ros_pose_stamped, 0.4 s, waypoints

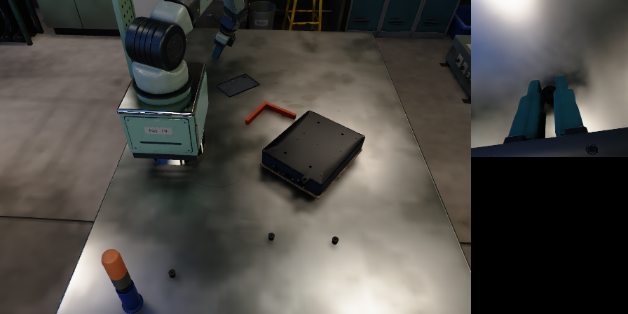R 76 557 25, -39 10 -92, 26 96 0, 16. Camera 266 -872 831, -5 70 -71, 100 7 -1
pose: {position: {x: 0.0759, y: 0.5571, z: 0.0253}, orientation: {x: -0.130, y: -0.970, z: -0.026, w: 0.204}}
gripper: {position: 0.0155}

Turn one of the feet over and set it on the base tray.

pose: {position: {x: 0.0715, y: 0.5584, z: 0.0230}, orientation: {x: -0.131, y: -0.990, z: -0.006, w: 0.054}}
gripper: {position: 0.0131}
